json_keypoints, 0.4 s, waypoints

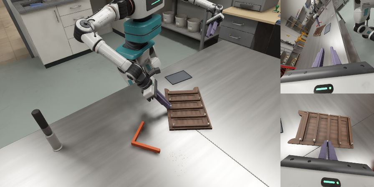R 482 -461 37, 52 29 -80, 49 -87 1, 6. L 439 282 124, 10 -91 -41, -77 19 -61, 27. Base. Camera 798 -1084 703, -48 61 -64, 82 56 -8
{"right": {"points": [418.8, -495.3, 133.6, 475.4, -449.7, 37.2, 488.2, -472.3, 37.5]}, "left": {"points": [426.5, 390.7, 172.5, 420.9, 286.1, 109.4, 456.9, 277.4, 138.2]}, "base": [0.0, 0.0, 0.000]}

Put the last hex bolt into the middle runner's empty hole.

{"right": {"points": [419.6, -496.4, 131.7, 477.7, -453.4, 35.3, 487.5, -470.8, 35.6]}, "left": {"points": [426.4, 390.5, 173.0, 420.8, 286.1, 109.5, 457.3, 277.5, 137.8]}}
